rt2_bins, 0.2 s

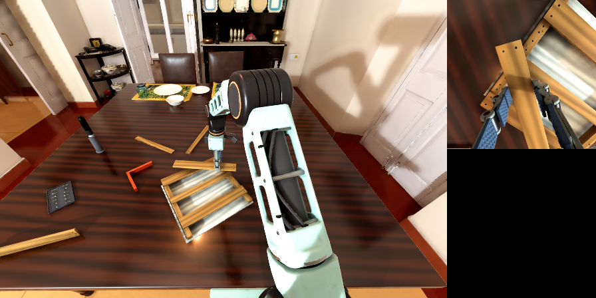R 583 155 98, 0 -1 -100, -99 11 0, 43. Base. Camera 4 135 690, 75 -1 -66, -1 -100 0

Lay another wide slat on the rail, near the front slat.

0 122 138 129 129 128 176 193 128 128 128
